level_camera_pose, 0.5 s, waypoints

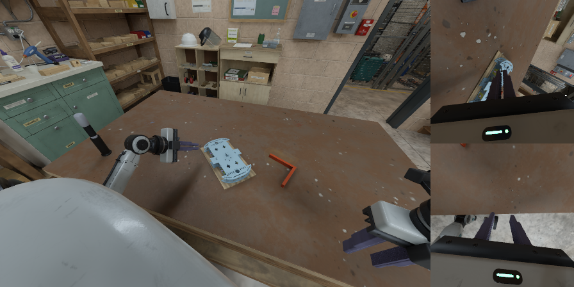R 344 415 71, 0 100 0, 88 0 -47, 44. L -93 466 480, 61 57 55, 0 -69 72, 6. Base. Head 33 43. Camera 558, 0 68 73, 100 0 0
R586604268500600500588500453044 L477617370561557555500431572006 B500500500 E500500

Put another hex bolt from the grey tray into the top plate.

L489614364571534561450463578000
